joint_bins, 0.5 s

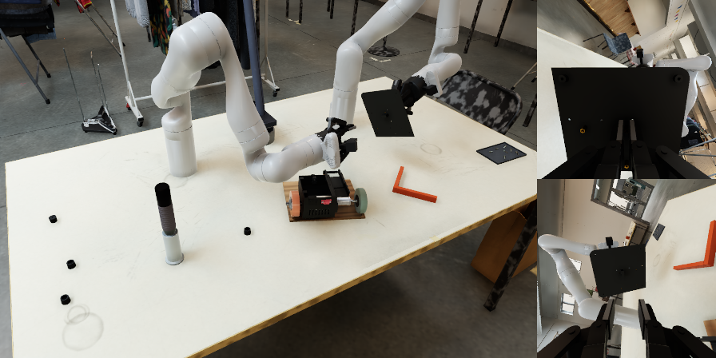R joints -2 55 -20 105 -76 72 85, 426 54 220, -25 96 -10, 35 0 -94, 30. L joints -53 41 -10 130 -56 77 105, 359 270 227, 24 -94 -23, -38 -31 87, 5. Camera 1190 -627 787, -71 39 -59, 48 88 1

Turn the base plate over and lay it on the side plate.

142 139 124 125 110 124 127 89 153 174 110 135 85 122 138 0
